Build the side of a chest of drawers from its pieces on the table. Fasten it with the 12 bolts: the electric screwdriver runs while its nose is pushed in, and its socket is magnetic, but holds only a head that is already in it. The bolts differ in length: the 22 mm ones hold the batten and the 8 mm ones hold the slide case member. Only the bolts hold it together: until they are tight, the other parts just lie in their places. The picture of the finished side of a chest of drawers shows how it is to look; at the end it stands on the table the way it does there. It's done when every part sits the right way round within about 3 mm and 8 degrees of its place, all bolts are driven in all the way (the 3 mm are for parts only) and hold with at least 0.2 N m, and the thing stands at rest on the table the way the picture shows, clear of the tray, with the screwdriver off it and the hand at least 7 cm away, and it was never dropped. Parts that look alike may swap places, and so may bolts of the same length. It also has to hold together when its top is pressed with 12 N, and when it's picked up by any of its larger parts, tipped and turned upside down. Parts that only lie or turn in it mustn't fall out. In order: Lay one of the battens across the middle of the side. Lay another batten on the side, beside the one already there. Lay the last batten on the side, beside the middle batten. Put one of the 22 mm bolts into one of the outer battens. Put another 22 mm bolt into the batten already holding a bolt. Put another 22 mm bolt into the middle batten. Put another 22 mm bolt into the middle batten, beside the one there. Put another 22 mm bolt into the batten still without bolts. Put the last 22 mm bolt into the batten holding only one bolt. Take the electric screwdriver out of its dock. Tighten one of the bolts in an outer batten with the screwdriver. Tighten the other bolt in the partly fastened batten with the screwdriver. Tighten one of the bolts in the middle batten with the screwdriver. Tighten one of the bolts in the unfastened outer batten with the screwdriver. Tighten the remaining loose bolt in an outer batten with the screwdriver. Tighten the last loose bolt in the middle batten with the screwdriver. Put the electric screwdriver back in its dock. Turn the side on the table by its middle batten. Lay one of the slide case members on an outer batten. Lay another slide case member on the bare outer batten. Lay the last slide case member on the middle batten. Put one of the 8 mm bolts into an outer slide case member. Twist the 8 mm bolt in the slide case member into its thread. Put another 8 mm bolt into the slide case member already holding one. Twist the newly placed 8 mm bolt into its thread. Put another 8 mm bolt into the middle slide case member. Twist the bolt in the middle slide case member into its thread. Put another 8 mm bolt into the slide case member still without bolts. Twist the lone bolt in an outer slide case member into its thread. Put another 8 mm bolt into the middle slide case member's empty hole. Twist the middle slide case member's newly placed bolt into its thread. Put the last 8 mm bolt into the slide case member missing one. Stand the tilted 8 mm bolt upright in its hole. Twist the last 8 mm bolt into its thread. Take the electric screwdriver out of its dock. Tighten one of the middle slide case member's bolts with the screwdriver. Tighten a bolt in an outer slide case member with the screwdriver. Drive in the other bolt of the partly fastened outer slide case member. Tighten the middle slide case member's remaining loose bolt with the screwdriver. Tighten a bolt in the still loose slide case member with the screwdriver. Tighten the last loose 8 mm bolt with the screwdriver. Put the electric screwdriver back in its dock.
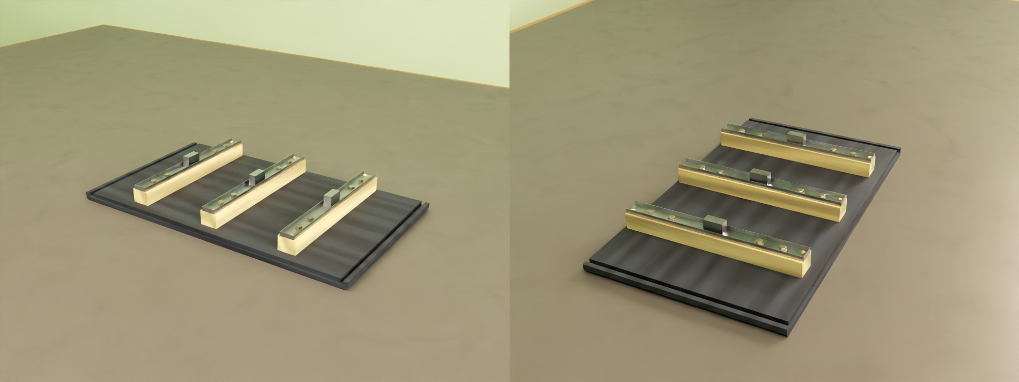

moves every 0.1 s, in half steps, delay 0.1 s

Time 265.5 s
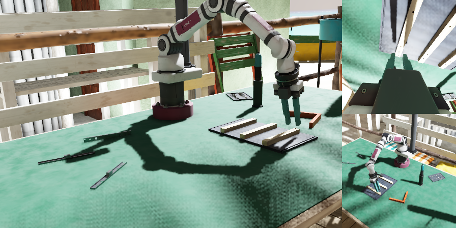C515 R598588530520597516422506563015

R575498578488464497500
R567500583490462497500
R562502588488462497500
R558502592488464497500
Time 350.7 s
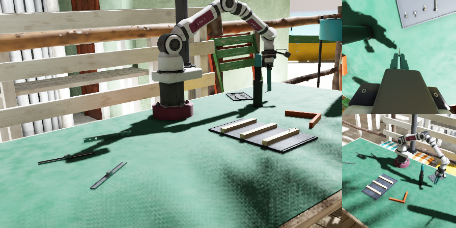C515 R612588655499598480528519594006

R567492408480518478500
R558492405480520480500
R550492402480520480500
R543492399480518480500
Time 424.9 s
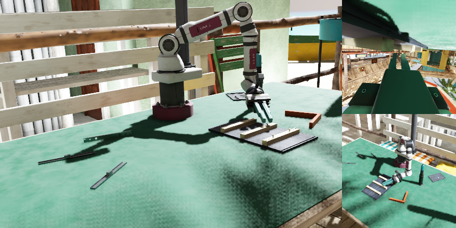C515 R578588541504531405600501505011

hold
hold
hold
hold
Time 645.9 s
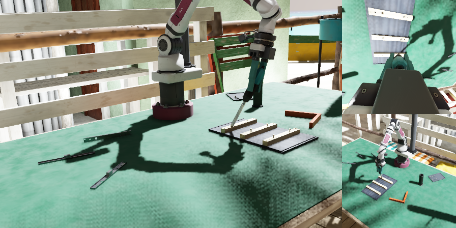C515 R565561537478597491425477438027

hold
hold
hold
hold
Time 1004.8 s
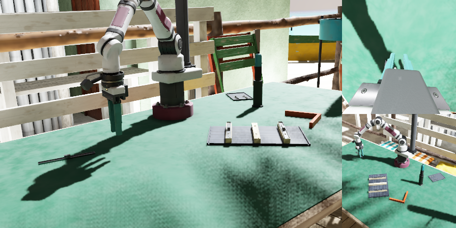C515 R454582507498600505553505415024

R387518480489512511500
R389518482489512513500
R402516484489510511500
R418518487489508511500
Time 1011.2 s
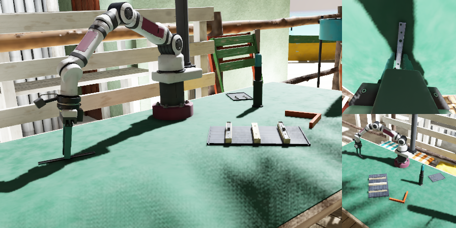C515 R418596501486599493541500409024

hold
hold
hold
hold
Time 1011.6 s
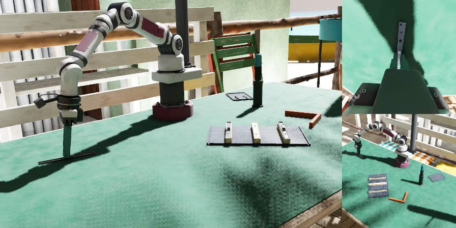C515 R418596501486599493541500409007

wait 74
R500486500
R502470500
R518454498502498500500
R540442498502494500500
R570450499504490498500
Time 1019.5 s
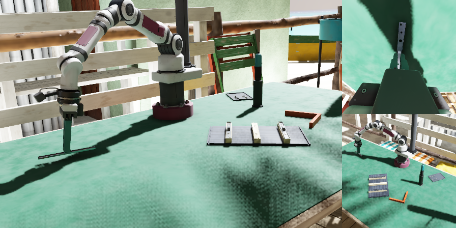C515 R420591501486599493541500409007

R595468500506488497500
R607480501506486497500
R611484502506484497500
R613486504506484495500
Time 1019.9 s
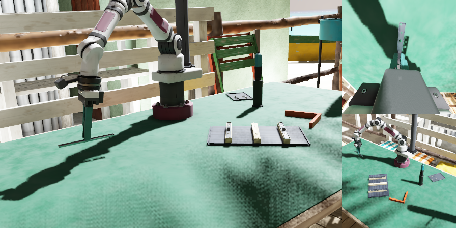C515 R435583501486599495548502412007

R613486506504484496500
R614484510504482498500
R614484512504480498500
R612486512504480498500
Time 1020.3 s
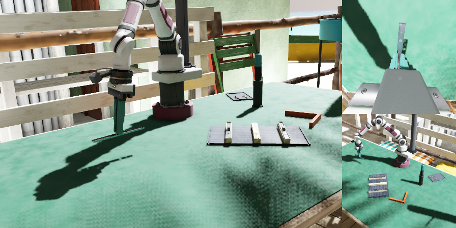C515 R462579502487599496560504420007

R610490512502480498500
R610494516502478498500
R611496520502478498500
R611496522500478498500
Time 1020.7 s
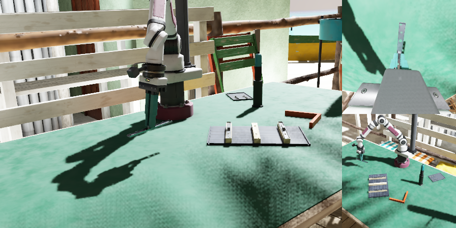C515 R485577505488599495571505430007

R611498524500476498500
R609502526500476498500
R609504526500476498500
R610506530500476496500
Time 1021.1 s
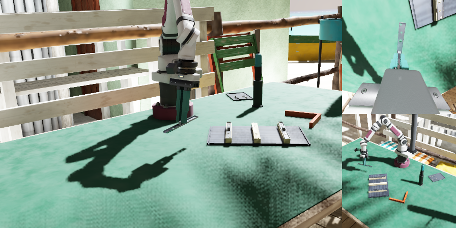C515 R505576509488599493581505441007

R610508532500476496500
R608508535500476496500
R607510537500476496500
R605512537500476496500
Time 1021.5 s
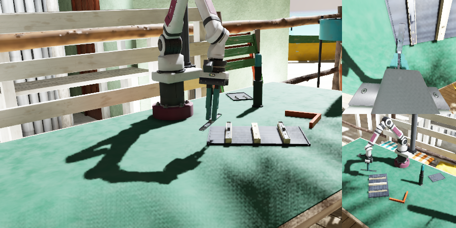C515 R531578517490599489591504458007

R607512539498476496500
R605512541497476494500
R601514543497478494500
R582522535499482494500
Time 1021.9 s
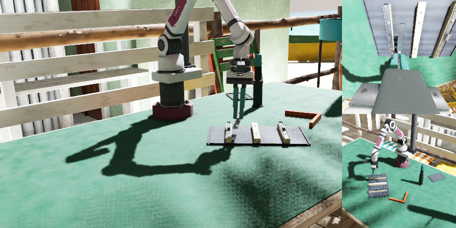C515 R551580524493599486596503472007

R559532526500486496500
R532538517500492496500
R513536507
R502522500
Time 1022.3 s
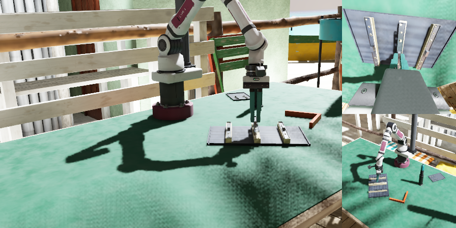C515 R566586531497599485599501484007

hold
R500502500
hold
hold
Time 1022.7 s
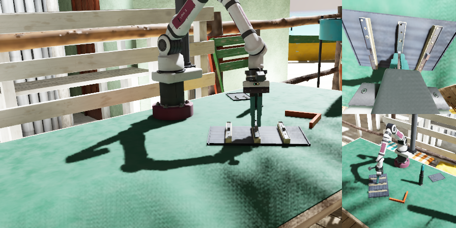C515 R566589531498599485599500484007

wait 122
R500502500
R500504500
R500504500
hold
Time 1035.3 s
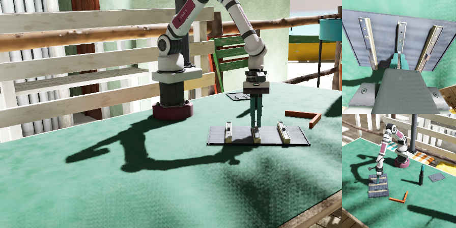C515 R566590531498599485599500484007

hold
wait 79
R498502498
R498504498
hold
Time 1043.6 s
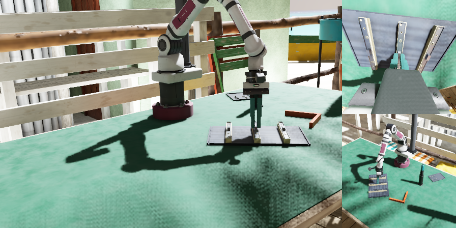C515 R566590530498599485599500485007

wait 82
R500502502
R498502502
hold
R498502500
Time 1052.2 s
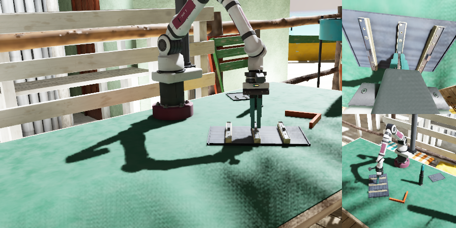C515 R566591531498599484599499484007

hold
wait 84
R498502500500500502515
hold
R500500500500500500500
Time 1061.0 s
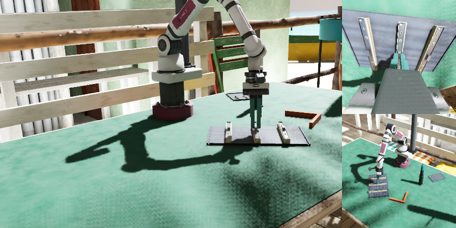C515 R566591530498599485599499484007

hold
hold
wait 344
R500494500
R502480502
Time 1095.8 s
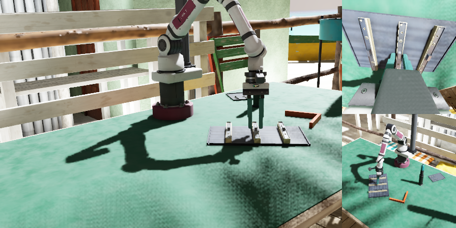C515 R566591531498599485599500484022

R513470509
R535470524502498500500
R557478540502498500492
R576488552502496500500
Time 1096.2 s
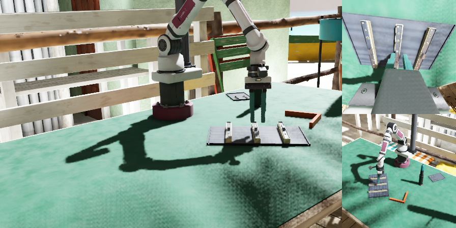C515 R568586532498599485599500485022

R585496559502496500489
R585500565504496500500
R582502572504496498500
R579504578504496498500
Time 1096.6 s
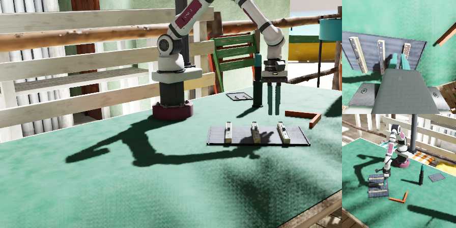C515 R586584545497599486599501487011

R575506582504496498500
R572506587504496498500
R568504589504496498503
R560502594506496499500
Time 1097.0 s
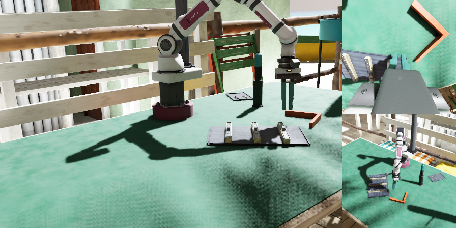C515 R602585562498599487600501490011

R551502599506494499496
R543504602
R536504607504496498500
R526504610506496497500
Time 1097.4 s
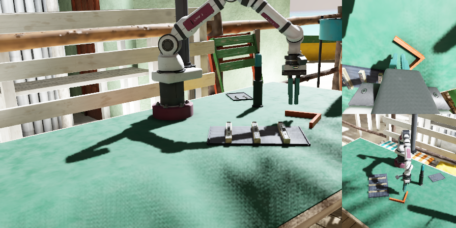C515 R612585580498599489600501493009

R518502611506494499500
R512502611504494500500
R504504610504496500500
R494504609506496499500
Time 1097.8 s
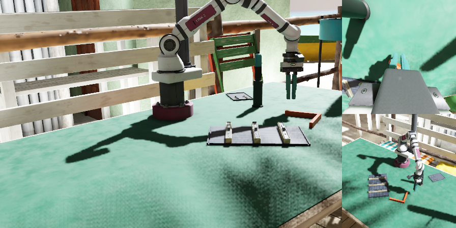C515 R617585603499600491600501497009

R484504610506496499500
R476502609504496500500
R469502608504496500500
R461504605506494499500
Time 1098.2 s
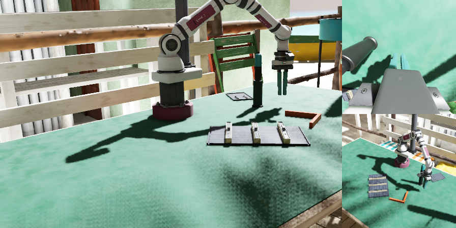C515 R615586629500600493600500500009

R455506601
R446504596504496502500
R440502593504496502500
R433500588506496501500
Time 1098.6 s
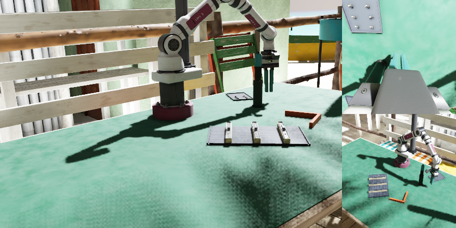C515 R607587648501600494600499503009

R426500582506494501500
R418500577
R411502574504496502500
R409502566504496504500
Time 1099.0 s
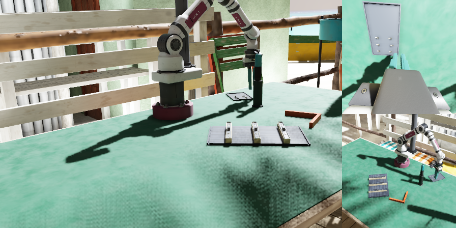C515 R590587668501600497600499507009

R408504558504496504500
R413504550504496502500
R429504536
R455506509502498502500
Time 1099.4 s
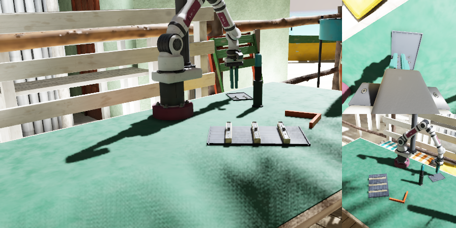C515 R571587681501600499599499510009

R480512486
R505520469
R514526464
R510530479
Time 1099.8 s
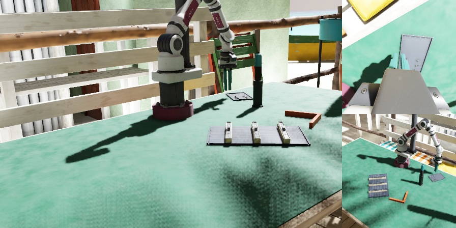C515 R566590680501600500599499511009

R501528494
R500516500
hold
hold
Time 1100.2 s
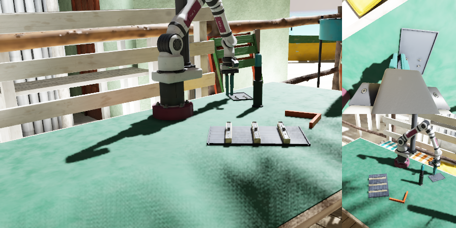C515 R567595677500600500599500511009

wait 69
R500502500
R500506500
R500508502
R500508502
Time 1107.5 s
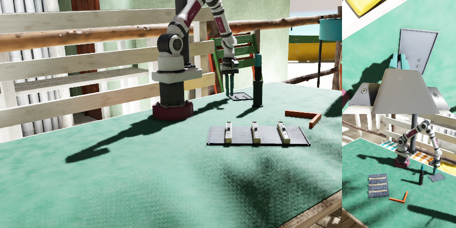C515 R567596677500600500599500511009

R500506500
hold
hold
R500500500500500500491
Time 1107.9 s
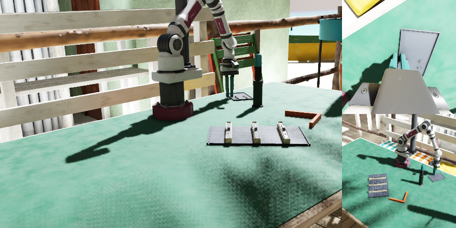C515 R567597677500600500599500511009

hold
hold
hold
hold
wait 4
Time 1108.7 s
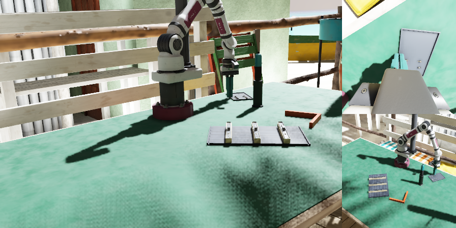C515 R567597677500600500599500511003

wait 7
R500500500500502500500
R502500502500504500500
R502500502500508500500
R502500504500514500500
R500500504500518500500
R501500506500522500500
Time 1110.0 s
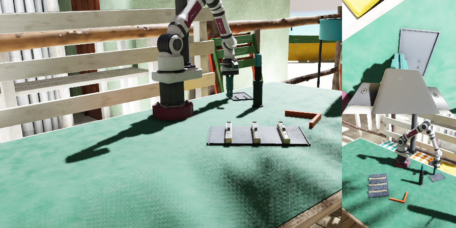C515 R567597677500600500600500508003

R503502506500526500500
R505502508500528500500
R507502507502530500500
R507502509502530498500
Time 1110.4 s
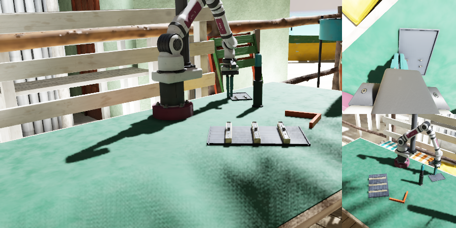C515 R567597678500600500600500495004

R507502509502532498500
R507502507500532500500
R507502507502532502500
R509500507502530500500
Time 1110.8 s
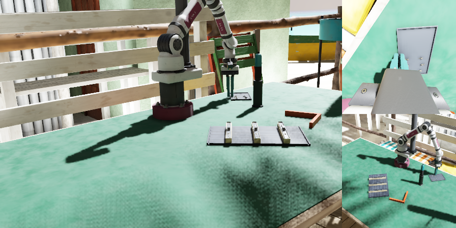C515 R568597680500600500597499476005

R509500505500526498500
R506500503500524498500
R506500503500520500500
R506500503500516500500
